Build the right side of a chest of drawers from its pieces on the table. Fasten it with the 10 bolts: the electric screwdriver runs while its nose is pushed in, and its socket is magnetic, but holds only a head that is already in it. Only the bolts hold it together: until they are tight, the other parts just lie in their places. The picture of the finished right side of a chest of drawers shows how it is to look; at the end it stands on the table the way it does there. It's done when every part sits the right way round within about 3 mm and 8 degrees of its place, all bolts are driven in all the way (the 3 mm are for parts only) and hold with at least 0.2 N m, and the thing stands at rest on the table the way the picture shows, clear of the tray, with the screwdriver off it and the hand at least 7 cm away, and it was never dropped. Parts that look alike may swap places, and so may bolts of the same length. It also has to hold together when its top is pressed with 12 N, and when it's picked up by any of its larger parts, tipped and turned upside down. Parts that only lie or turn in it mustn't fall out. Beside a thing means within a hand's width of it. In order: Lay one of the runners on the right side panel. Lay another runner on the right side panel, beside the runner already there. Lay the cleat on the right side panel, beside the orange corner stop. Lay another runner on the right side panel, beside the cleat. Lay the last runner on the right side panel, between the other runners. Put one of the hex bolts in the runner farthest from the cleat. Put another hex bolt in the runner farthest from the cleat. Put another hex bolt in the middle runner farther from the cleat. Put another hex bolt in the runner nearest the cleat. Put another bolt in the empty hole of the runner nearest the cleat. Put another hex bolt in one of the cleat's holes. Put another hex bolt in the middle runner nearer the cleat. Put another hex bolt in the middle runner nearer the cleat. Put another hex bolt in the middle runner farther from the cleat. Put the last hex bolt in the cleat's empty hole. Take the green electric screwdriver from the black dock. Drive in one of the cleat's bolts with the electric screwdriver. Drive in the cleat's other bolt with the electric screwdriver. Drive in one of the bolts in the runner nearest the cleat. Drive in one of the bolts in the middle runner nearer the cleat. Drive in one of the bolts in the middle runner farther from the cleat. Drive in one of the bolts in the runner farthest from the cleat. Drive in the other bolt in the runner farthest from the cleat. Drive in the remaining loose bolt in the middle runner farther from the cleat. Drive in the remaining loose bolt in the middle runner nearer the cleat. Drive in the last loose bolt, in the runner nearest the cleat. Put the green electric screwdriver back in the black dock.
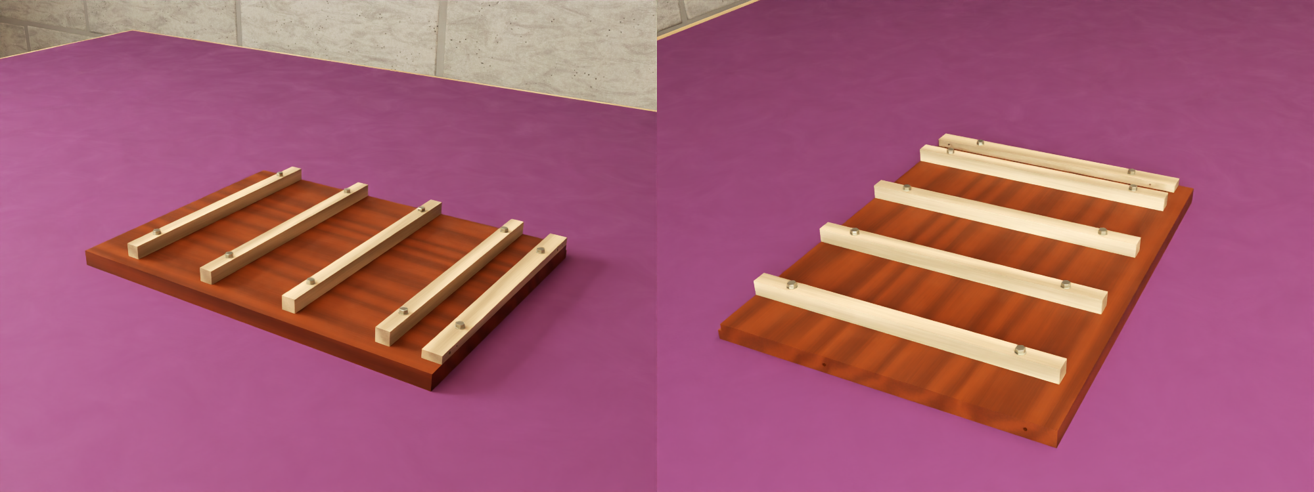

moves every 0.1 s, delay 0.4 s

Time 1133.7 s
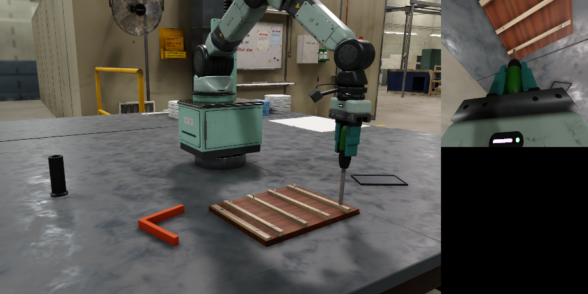C513 R577553464499600501470499595029e530448512

hold
hold
hold
hold
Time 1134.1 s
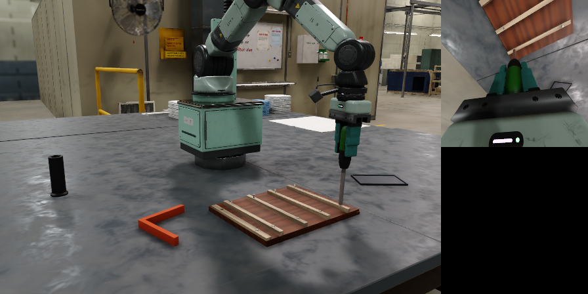C513 R577553464499600501470499595029e530448512

hold
R500504500
hold
hold
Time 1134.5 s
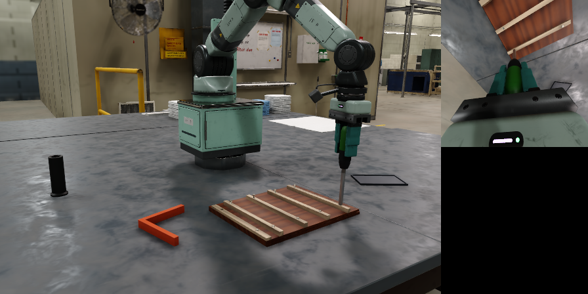C513 R577553464499600501470499595029e530448512

hold
hold
hold
R500504500
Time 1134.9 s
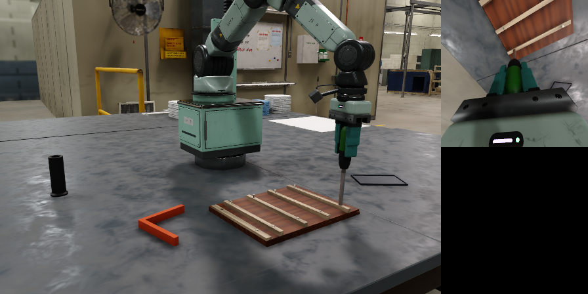C513 R577553464499600501470499595029e530449512

hold
hold
hold
hold
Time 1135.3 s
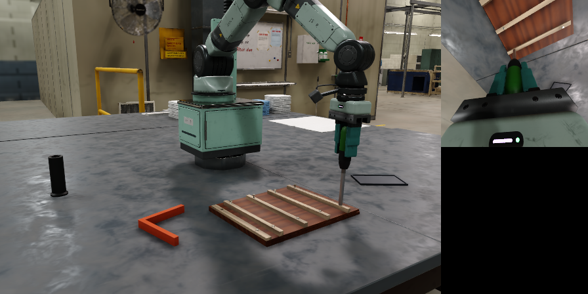C513 R577553464499600501470499595029e530449512

hold
hold
hold
hold
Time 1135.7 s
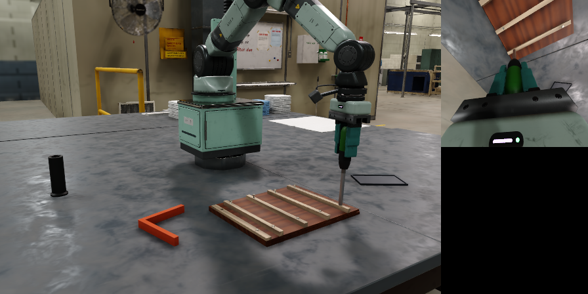C513 R577553464499600501470499595029e530449512

hold
hold
hold
R500502500
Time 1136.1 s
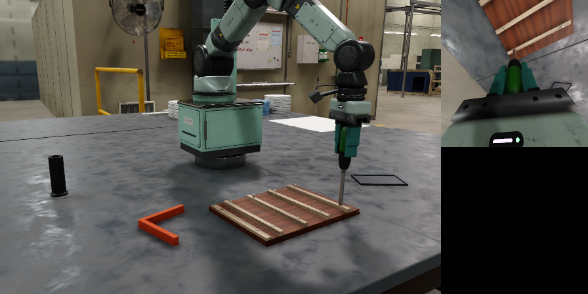C513 R577553464499600501470499595029e530449512

R500500500
R500499501
R499497501
R500497500500497499500
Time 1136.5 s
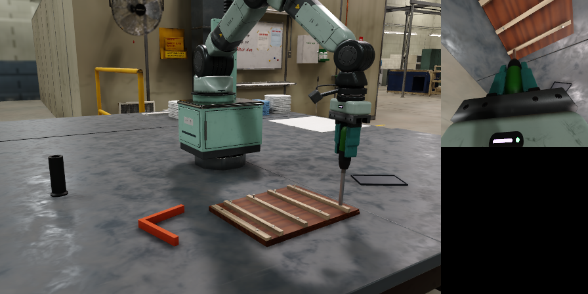C513 R577553464499600501470499595029e530449512

R500496500500492500500
R501496500500493500500
R500497500500503500500
R499498499500508500500
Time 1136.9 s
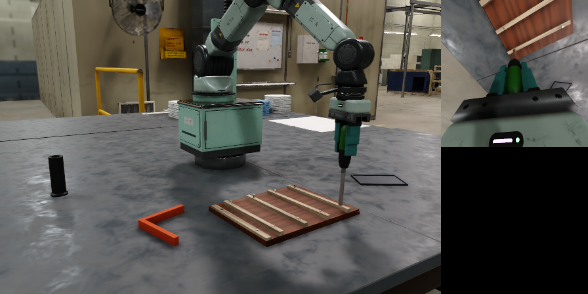C513 R577553465500600500470500595029e529448512

R500498499500505500500
R500498500
hold
R500499500
